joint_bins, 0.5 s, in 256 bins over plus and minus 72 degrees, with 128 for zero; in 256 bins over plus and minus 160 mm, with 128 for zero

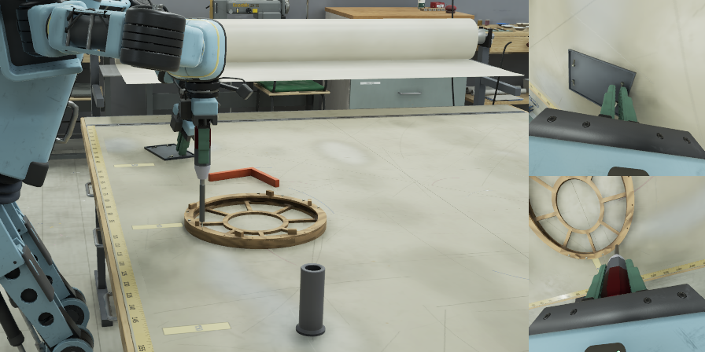R joints 117 66 -108 136 -97 80 -105, 338 -274 180, 0 0 -100, -8 -100 0, 32. L joints 105 49 -125 104 -111 79 78, 401 381 25, -12 43 -90, 24 -86 -44, 8. Torso joints 459. Base. Camera 29 -1913 620, 25 93 -28, 97 -25 2

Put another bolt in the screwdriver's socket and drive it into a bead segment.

127 128 128 128 127 127 128 0 127 139 132 132 129 114 120 21 128 128 128 128
